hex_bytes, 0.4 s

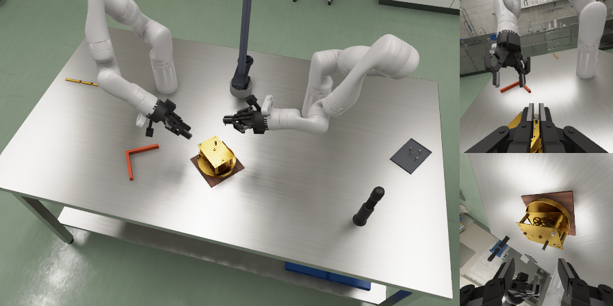R -169 1056 804, 74 63 -21, -16 48 86, 60. L -10 1034 834, -92 30 24, 30 18 94, 7. Camera 1235, -1 83 56, 100 1 0

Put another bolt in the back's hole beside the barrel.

8008008008008008004AC62380EA5A7E98325F2FF4
